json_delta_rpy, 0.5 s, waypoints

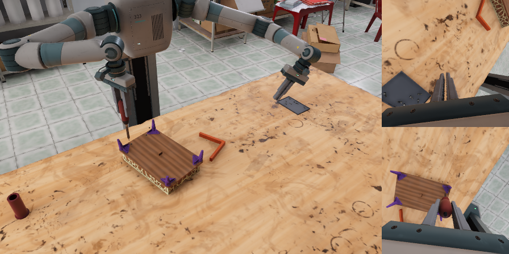R 506 -323 1003, 0 1 -100, -94 -34 0, 35. L 606 446 847, -22 -43 -88, -47 -74 48, 6. Base. Camera 1458 -645 1684, -66 44 -62, 55 83 0

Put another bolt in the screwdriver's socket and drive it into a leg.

{"right": {"position": {"x": -1.5, "y": -5.9, "z": -18.8}, "rotation": {"roll": -0.2, "pitch": 0.1, "yaw": 0.0}, "grip": 0.00}, "left": {"position": {"x": -7.2, "y": 83.0, "z": 4.0}, "rotation": {"roll": 19.9, "pitch": 6.3, "yaw": 13.7}, "grip": 0.06}}
